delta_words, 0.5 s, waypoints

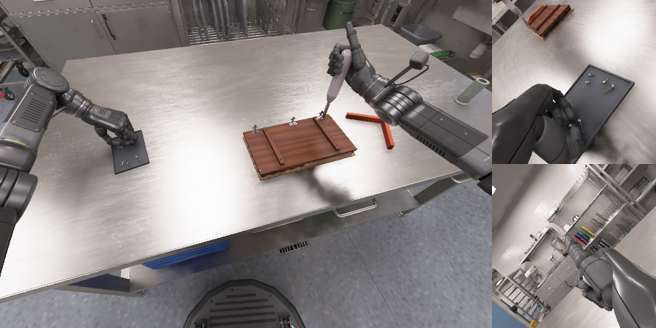R 201 258 534, -96 -6 28, 28 -16 95, 0, tips 67 94 80, 21 38 73, 5 34 68, -11 30 64, -28 41 72. L -380 492 421, -1 100 -4, -100 -1 -6, 3, tips 17 -34 106, 18 -61 107, 7 -43 74, -10 -40 66, -22 -39 60. Base. Camera 490, 1 81 58, 100 -1 0

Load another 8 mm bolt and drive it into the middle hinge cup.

R down 7 away 1 tipleft 1t497501500i500501494m500504494r499503494l500500498 L left 1 tipaway 0 open 1t500500500i499500501m500500500r500500499l500500500 B500500500
